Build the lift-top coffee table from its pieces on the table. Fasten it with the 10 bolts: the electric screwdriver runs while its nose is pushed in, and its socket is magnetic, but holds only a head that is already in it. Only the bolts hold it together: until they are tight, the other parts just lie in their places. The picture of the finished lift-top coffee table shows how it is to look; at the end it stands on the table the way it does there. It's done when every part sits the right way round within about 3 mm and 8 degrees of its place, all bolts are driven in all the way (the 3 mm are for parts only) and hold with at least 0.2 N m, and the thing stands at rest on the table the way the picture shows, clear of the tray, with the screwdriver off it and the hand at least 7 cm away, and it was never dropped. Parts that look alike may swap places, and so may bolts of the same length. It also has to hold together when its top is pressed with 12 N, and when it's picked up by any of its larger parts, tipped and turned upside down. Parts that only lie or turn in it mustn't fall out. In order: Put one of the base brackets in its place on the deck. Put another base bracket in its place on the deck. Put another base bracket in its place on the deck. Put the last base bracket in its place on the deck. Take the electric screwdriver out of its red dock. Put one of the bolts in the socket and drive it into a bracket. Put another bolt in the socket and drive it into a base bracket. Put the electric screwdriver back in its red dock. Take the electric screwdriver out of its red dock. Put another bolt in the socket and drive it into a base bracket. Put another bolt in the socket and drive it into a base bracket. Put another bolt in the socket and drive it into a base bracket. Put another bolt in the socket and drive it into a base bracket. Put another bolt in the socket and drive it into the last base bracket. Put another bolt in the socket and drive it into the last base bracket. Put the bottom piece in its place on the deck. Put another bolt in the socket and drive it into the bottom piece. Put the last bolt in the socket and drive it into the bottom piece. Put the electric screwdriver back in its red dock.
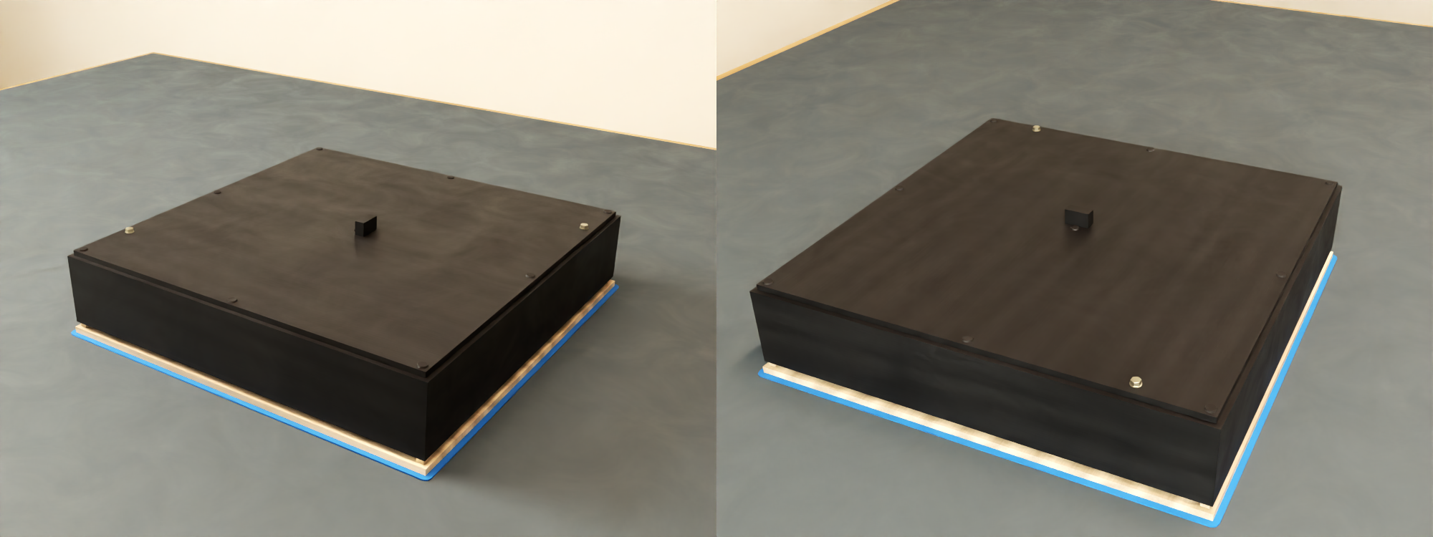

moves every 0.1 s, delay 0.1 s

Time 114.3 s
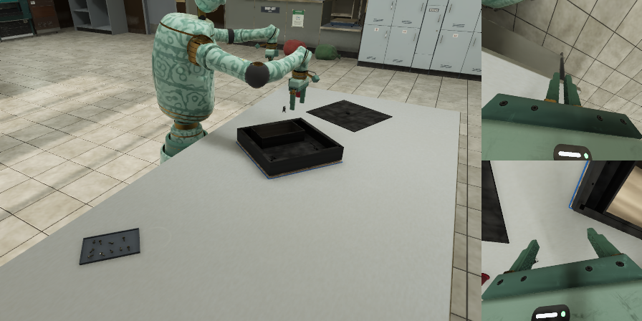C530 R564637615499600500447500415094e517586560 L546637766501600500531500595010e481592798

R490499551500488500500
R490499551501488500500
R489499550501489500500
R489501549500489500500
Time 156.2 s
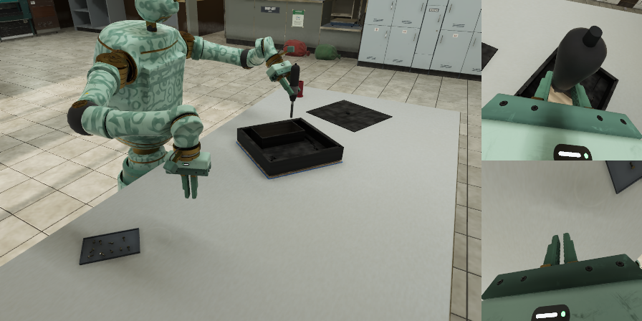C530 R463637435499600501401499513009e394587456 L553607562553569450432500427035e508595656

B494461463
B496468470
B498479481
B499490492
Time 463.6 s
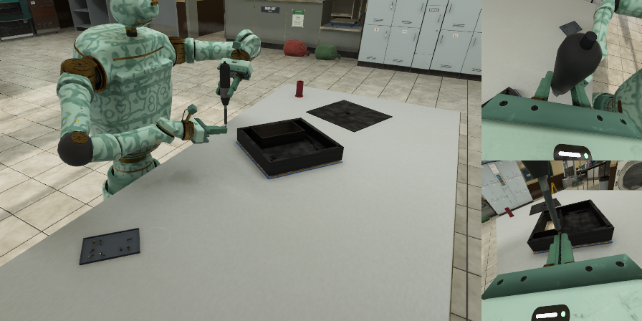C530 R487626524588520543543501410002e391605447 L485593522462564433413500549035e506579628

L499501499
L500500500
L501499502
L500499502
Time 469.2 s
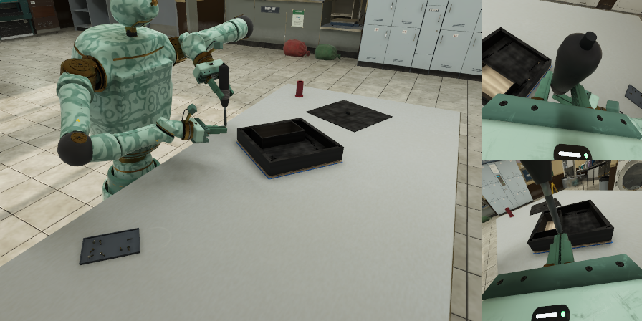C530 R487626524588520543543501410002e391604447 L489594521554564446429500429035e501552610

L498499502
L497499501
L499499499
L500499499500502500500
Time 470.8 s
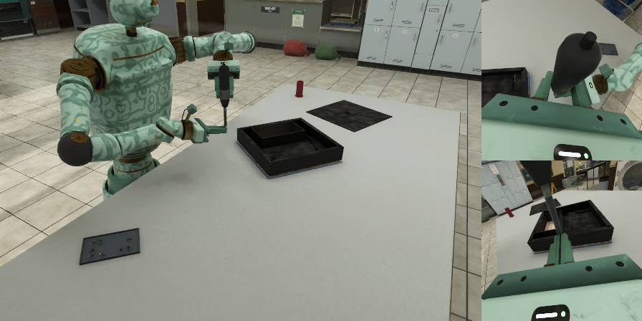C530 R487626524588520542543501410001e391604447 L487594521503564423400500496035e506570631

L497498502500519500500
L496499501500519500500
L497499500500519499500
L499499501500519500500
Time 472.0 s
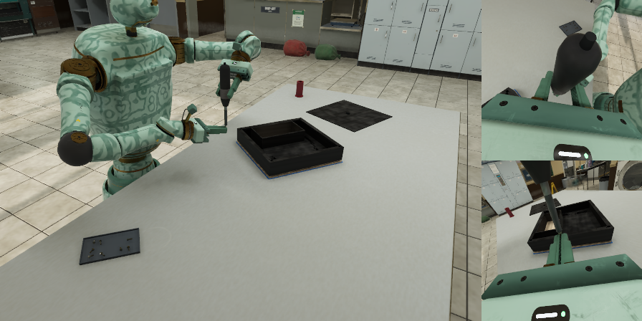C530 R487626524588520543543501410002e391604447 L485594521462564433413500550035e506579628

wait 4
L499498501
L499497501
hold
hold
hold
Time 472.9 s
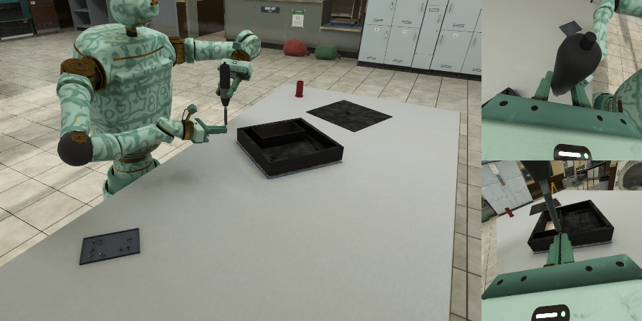C530 R487626524588520543543501410002e391604447 L485593522462564433413500550035e506579628

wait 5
L499497501
L499496501
L500495500
L500495500
L499495501
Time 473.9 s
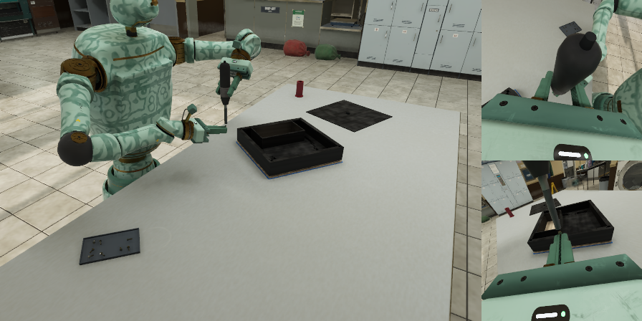C530 R487626524588520543543501410002e391604447 L486592521462564433413500550035e506578628

L499496501
L499497501
hold
hold
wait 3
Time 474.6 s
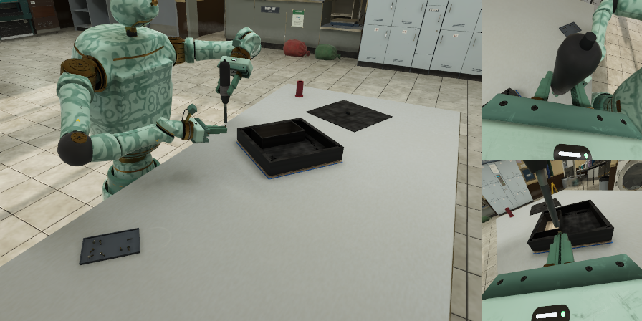C530 R487626524588520543543501410002e391604447 L485591522462564433413500550035e506577628

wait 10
L499500500
L499503499
L499504499
L499503500
L499502500
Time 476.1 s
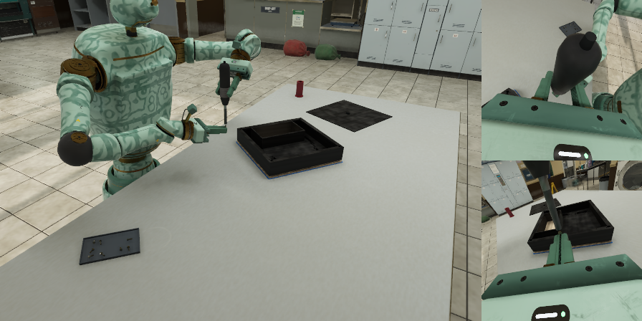C530 R487626524588520543543501410002e391604447 L485593521462564433413500550035e506578628

L499501500
hold
L500499502
hold
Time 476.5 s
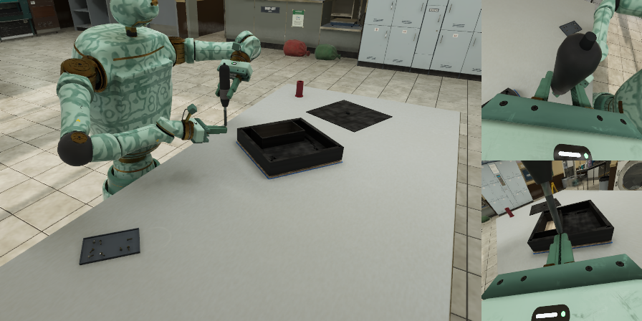C530 R487626524588520543543501410002e391604447 L485594521462564433413500550035e506579628

L498499501
hold
L500499499
L501498500500495500500
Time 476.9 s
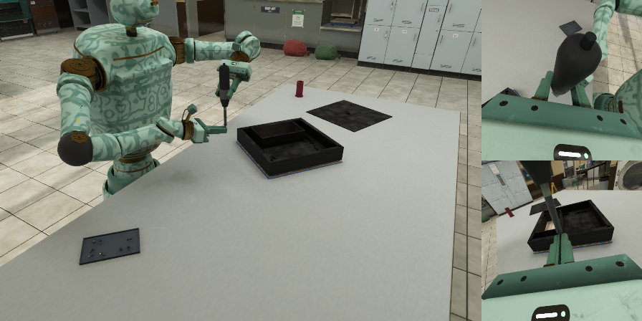C530 R487626524588520543543501410002e391604447 L485594521462564433413500550035e506579628

L501498501500487500500e499491511
L500499501499482500500
L499498500499481500500
L501498499500482500500
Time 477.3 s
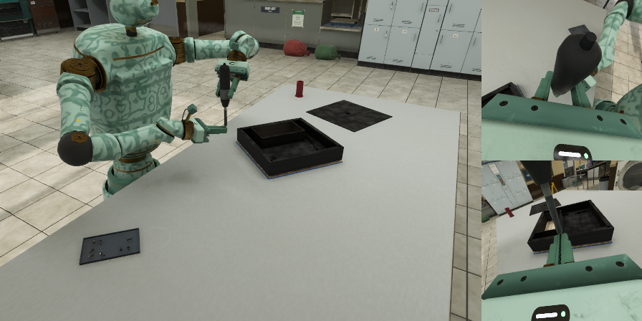C530 R487626524588520543543501410002e391604447 L486594521474564428406500534035e506576631

L502499499500482500500
L502499501500481500500
L501498502500481500500
L500498501500481500500
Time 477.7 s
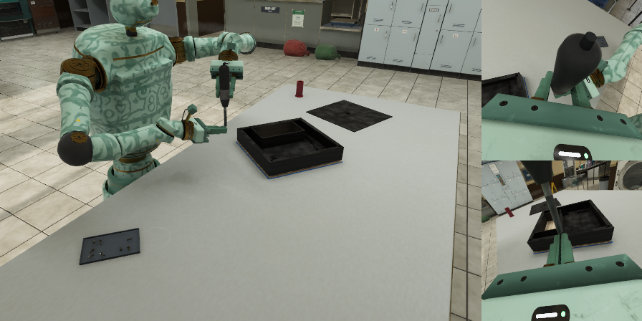C530 R487626524588520543543501410002e391604447 L486594520493564423401500510035e506571633

L500499499500481500500
L501499500500482501500
L502499501500481501500
L502499502500481500500
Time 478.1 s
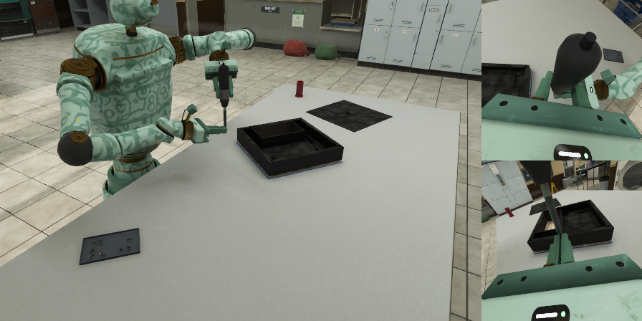C530 R487626524588520543543501410002e391604447 L487594520515564425402500481035e506566629

L500499501500481500500
L500499500500481500500
L501499501500481500500
L502499502501481500500
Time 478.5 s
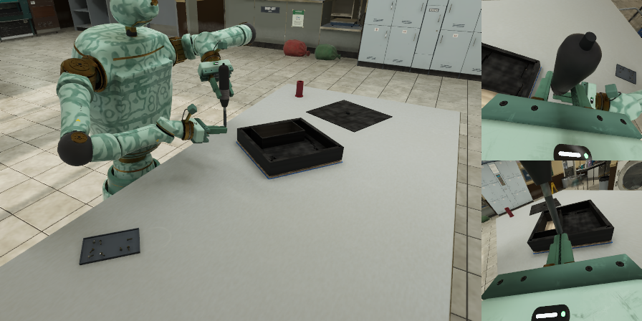C530 R487626524588520542543501410002e391604447 L488594521538564433413500450035e504559620

L501499503501481500500
L500499502500486500500
L499499500
L499498500
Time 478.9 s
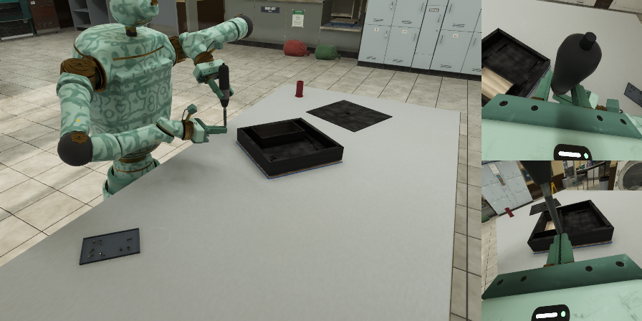C530 R487626524588520543543501410002e391604447 L489594521553564444428500431035e501551610

hold
hold
L499498501
hold
hold
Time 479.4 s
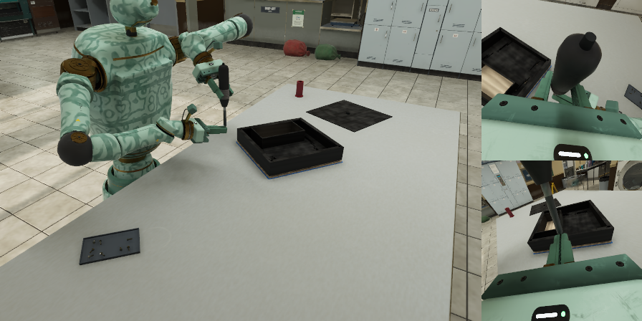C530 R487626524588520543543501410002e391604447 L489594521554564446429500429035e501550610

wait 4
L499497500
hold
hold
hold
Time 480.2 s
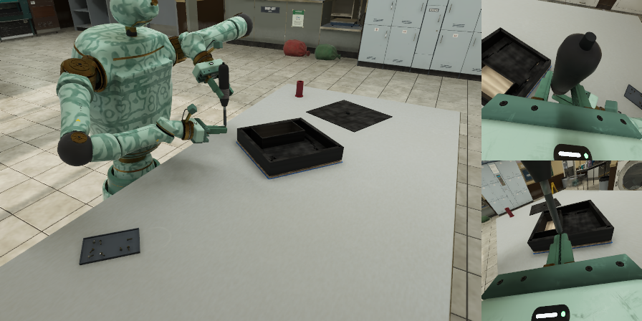C530 R487626524588520543543501410002e391604447 L489593521554564446429500429035e501550610

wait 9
L500499501
L500500501
L499501500
L499500500
L501499502
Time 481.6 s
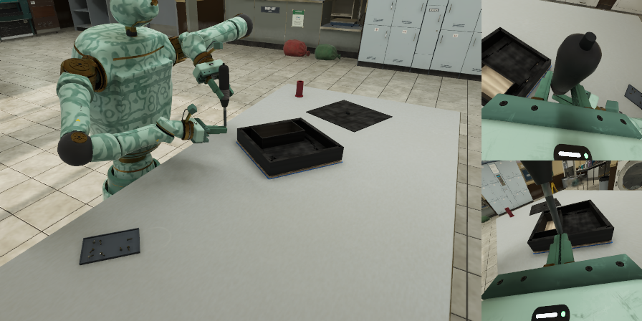C530 R487626524588520543543501410002e391604447 L489594521554564446429500429035e501550610

L500499503
L497500502
L497499500
L499499498
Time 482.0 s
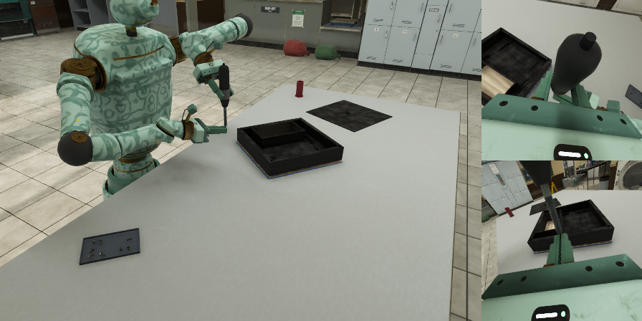C530 R487626524588520543543501410002e391604447 L489594522555564446429500429035e501550610

L500499498500503501500
L499499500500511500500
L497499501499517500500
L496499501499519500500
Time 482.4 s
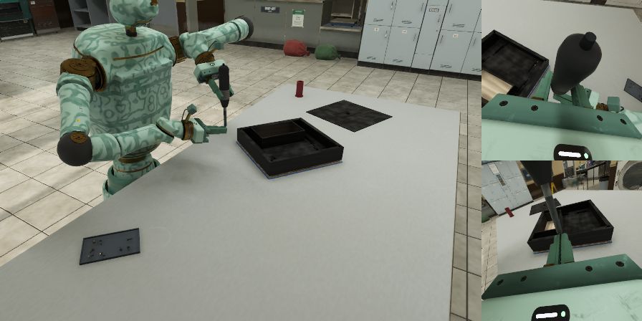C530 R487626524588520543543501410002e391604447 L489594521548565441422501437035e502553612

L497499499500519500500
L498499499500519501500e504516524
L498499500499519501500
L497499501499519500500
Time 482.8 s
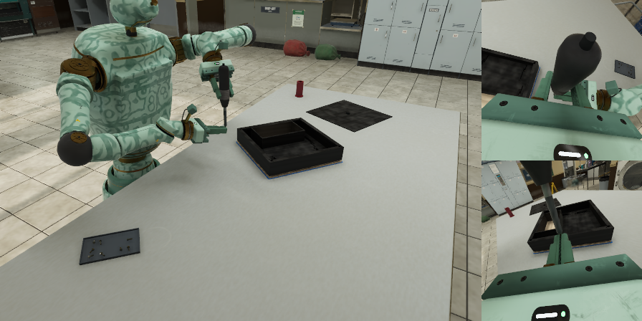C530 R487626524588520543543501410002e391604447 L488594520529564429407500463035e505561623

L496499501500519500500
L496499499500519501500
L498499499500518501500
L498499501500518500500
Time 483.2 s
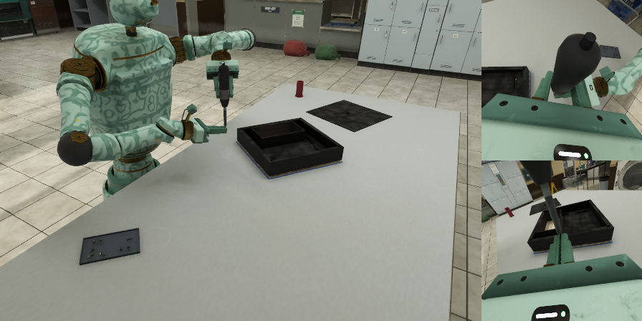C530 R487626524588520543543501410002e391604447 L487594520507564424400500491035e506567630

L498499502499519500500
L496499502499519500500
L496499501500519500500
L497499500500519500500
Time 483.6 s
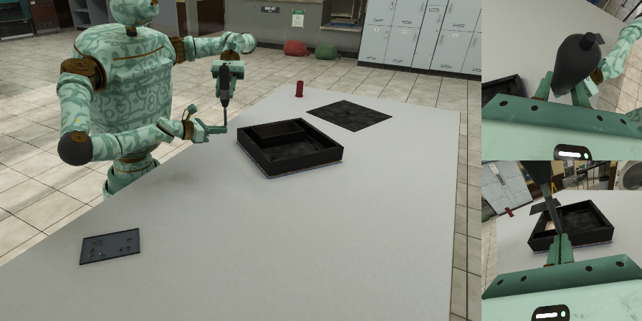C530 R487626524588520543543501410002e391604447 L486594521485564424402500519035e506572633

L499499500500519500500
L498499502500519500500
L497498503500515500500
L498498501500507499500
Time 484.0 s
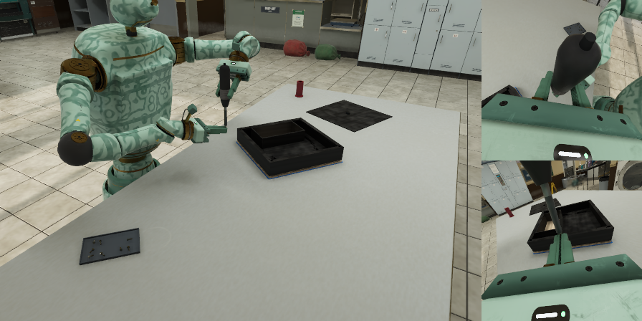C530 R487626524588520542543501410002e391604447 L485594521466564431410500544035e506576630

L499498500
L499497500
hold
hold
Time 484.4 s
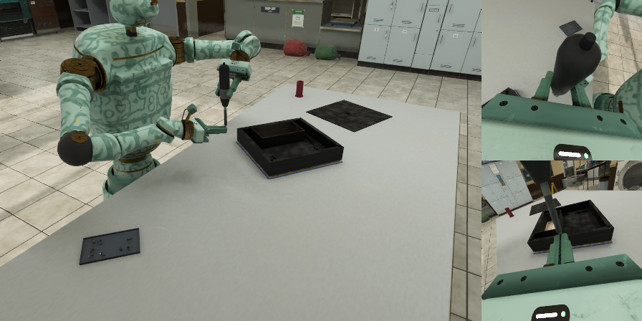C530 R487626524588520543543501410002e391604447 L485594521462564433413501550035e506577628

hold
hold
hold
hold
hold
L500498501
hold
L499497500
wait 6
L500498501
L500497501
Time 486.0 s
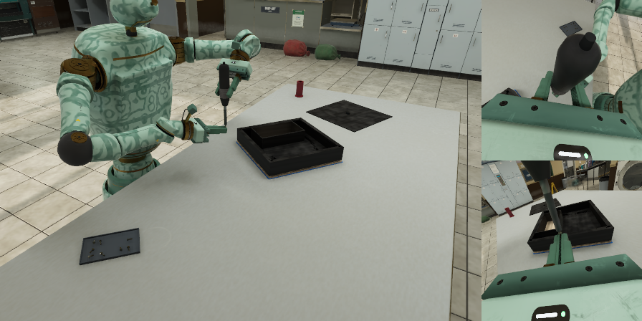C530 R487626524588520543543501410002e391604447 L485593521462564433413501549035e506576628

L499496501
L499496501
L499495500
L499495500
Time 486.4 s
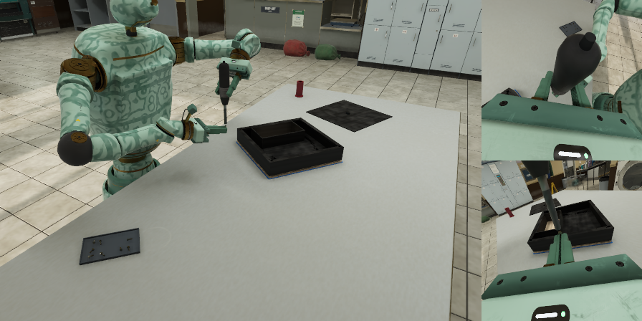C530 R487626524588520543543501410002e391604447 L485592521463564433413501549035e506576628

L499496501
hold
L500498501
hold
hold
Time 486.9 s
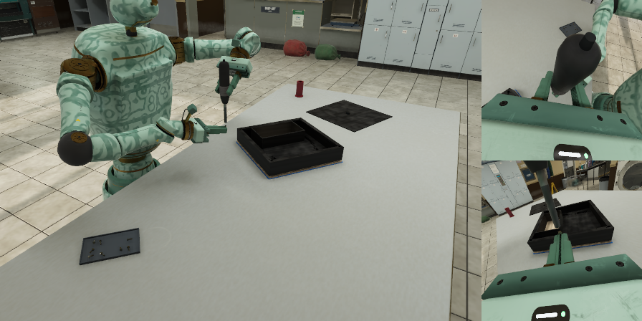C530 R487626524588520543543501410002e391604447 L485591521463564433413501549035e506575628

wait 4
R494500498
R487500495
R479499490
R471500486
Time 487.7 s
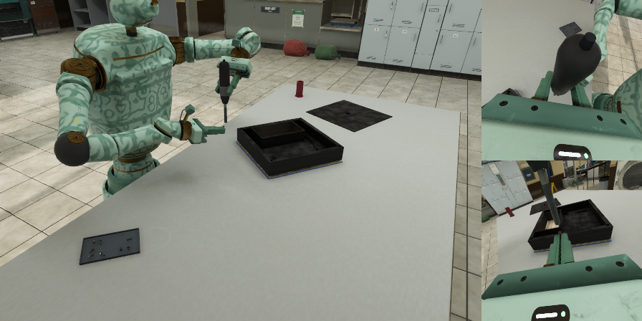C530 R485626523588520542543500410002e388604446 L485591521462564433413501549035e506575628

R469501483503501503500
R470502480506502507500
R474506473512504515500
R478510467519507523500
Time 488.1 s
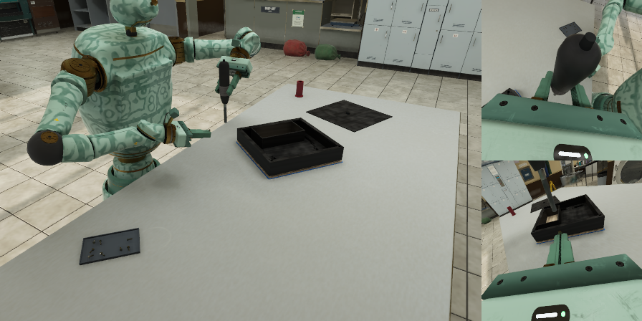C530 R472627515588523542541507409002e372601442 L485591521462564433413501549035e506575628

R479511464523511527500
R479512464523514529500
R480512465521515528500
R481511464520516527500
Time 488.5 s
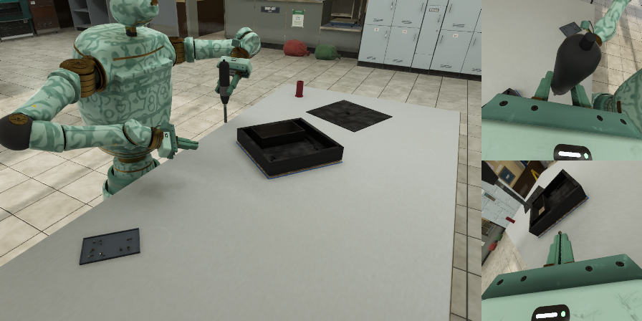C530 R462632500582542539517547414002e360587440 L485591521462564433413501549035e506575628

R481511464518517526500
R481511463518520526500e483484503
R480511464517521526500e480499504
R479511464516522526500
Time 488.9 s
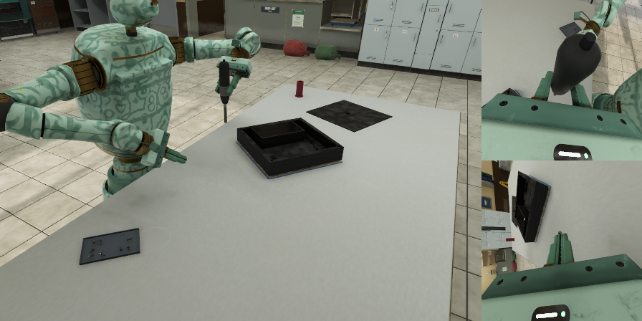C530 R454636484571562534472569433002e352576441 L485591521462564433413501549035e506576628

R478510462516525525500
R478510462514527525500
R478511462512528525500
R478511461511530524500
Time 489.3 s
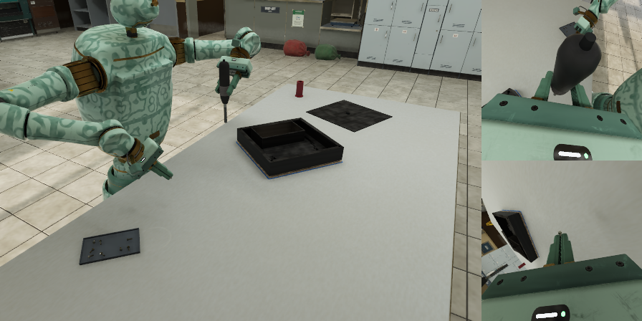C530 R445641468556578527428562468002e345577442 L485591521463564433413501549035e507576628

R478510460509531523500
R478509461507532522500
R478509461506533521500
R478510461504534520500
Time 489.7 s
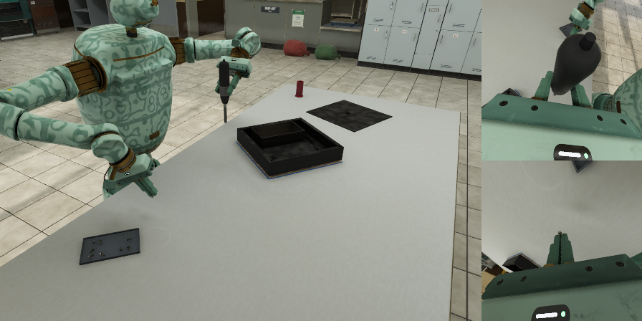C530 R435646451537591519408535516002e344577443 L485591521463564433413501549035e507576628

R477509460502534520500
R477509461500535519500
R478509462498535517500
R478509464496532516500e511502497
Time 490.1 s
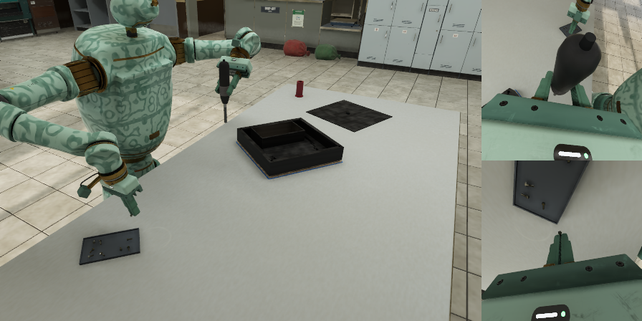C530 R426650434517598509422508563002e348575442 L485591521463564433413501549035e507576628

R482511471496526512500 Le500498500
R490515484497516507500
R497514494498506503500
R498512498
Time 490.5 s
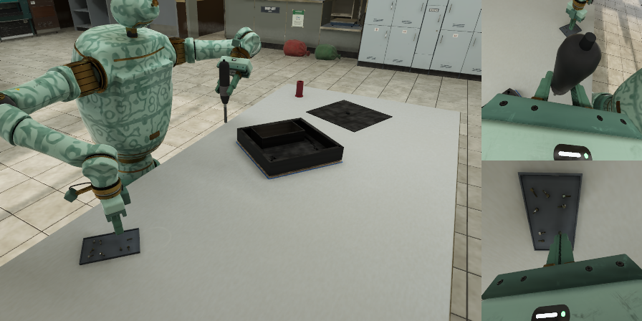C530 R419656422502600502450499587002e352576440 L485591521463564433413501549035e507575628

R500509499
R500505500
R499502500
hold
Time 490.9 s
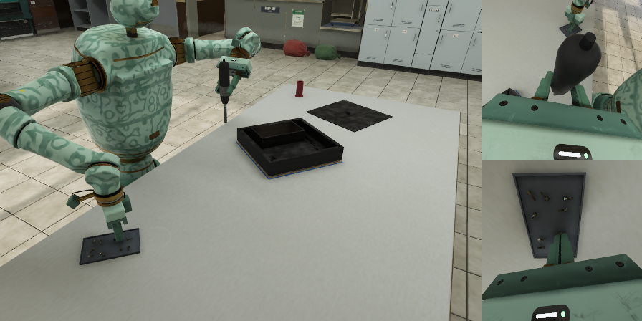C530 R419660421501600501451500587002e354576440 L485591521463564433413501549035e507575628

hold
hold
R500500500500500500514
R500500501500500500507
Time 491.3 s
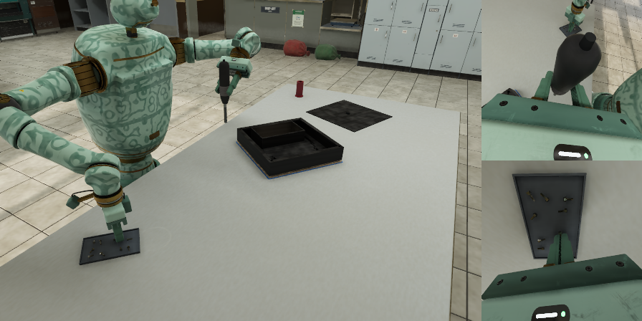C530 R418661421501600501451500587004e354576440 L485591521463564433413501549035e507575628

hold
R499499500
hold
hold
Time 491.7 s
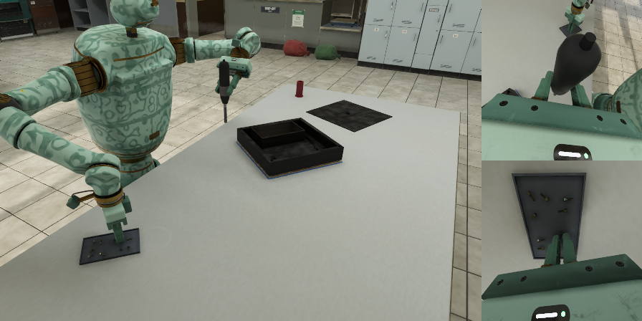C530 R418661421501600501451500587007e354576440 L485591521463564433413501549035e507575628

R500498501
R500496501
R499493500
R499490500
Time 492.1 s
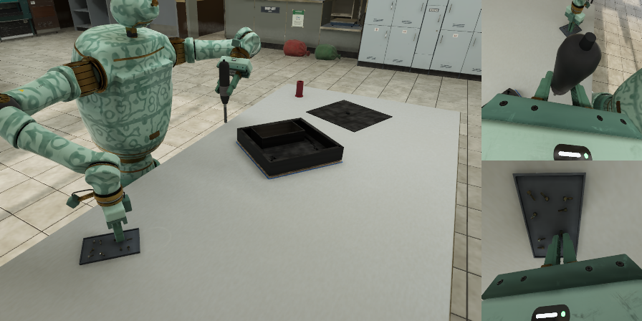C530 R419660421501600501451500587007e354576440 L485591521463564433413501549035e507575628

R499488500
R500488500
R500489501
R500492501
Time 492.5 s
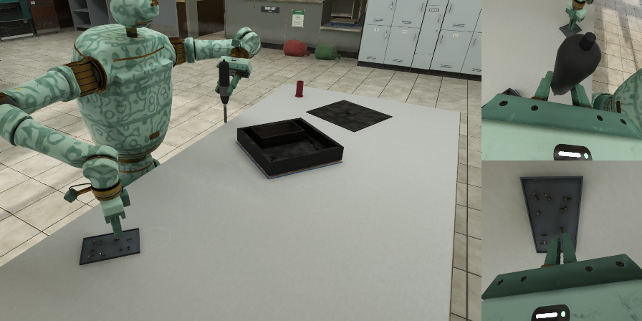C530 R418655421501600501451500587007e352576440 L485591521463564433413501549035e507575628

R500495500
R500497500
hold
hold
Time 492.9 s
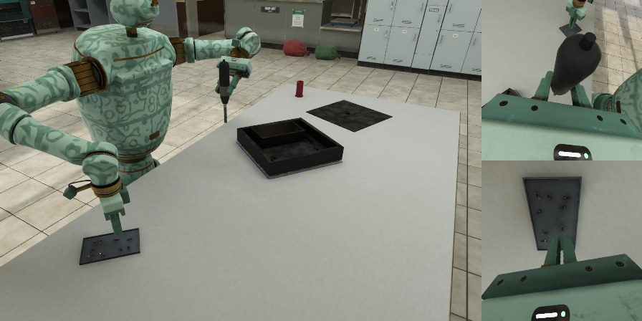C530 R419653421501600501451500587007e352575440 L485591521463564433413501549035e507575628

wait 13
R499499500500501500503 L499498501
R499498500 L500497501499500501500
L500496501
R500497501 L501496502
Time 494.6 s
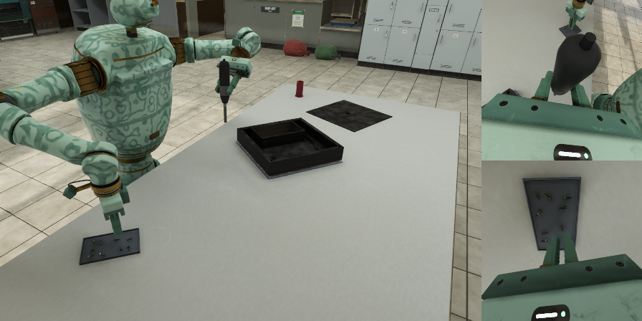C530 R419653421501600501452499588010e352575440 L485591521462563433413500549035e507576628

hold
hold
hold
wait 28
R499501501
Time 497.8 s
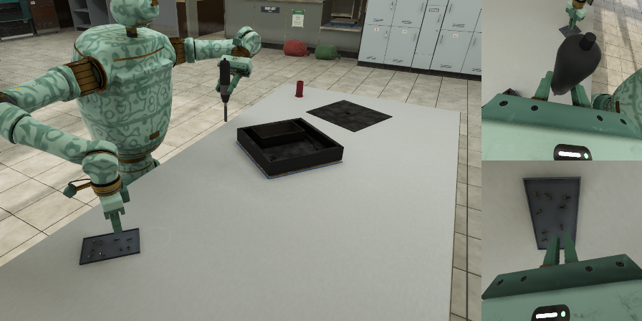C530 R419652421501600501452499588010e352575440 L485590521462563433413500549035e507575629

R499504501500502500500
R499508501500503500500
R499512501499504499500
R499514501499504499500
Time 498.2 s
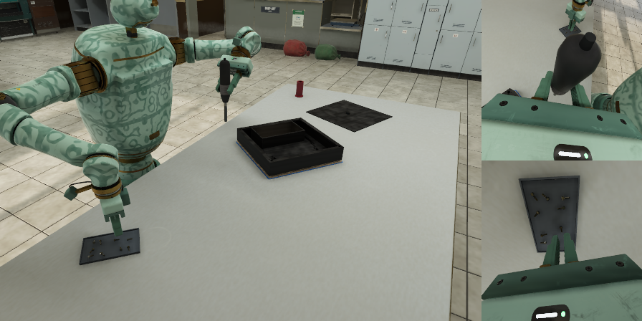C530 R418655421501600501455500589010e352576440 L485590521462563433413500549035e507575629

R500513501500502500500
R500510501
R500506501
R500502500
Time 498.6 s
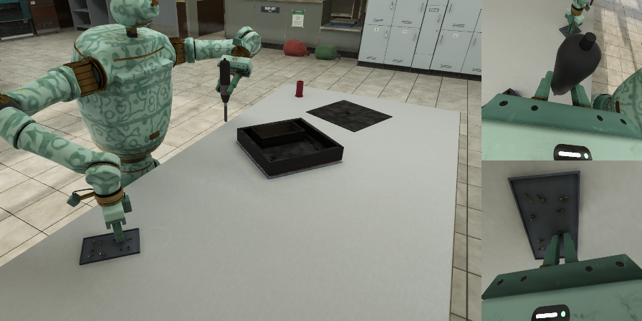C530 R418661421501600501457500590010e354577440 L485590521462563433413500549035e507575629

hold
hold
R499499500500500500497
R499499501500500500504
hold
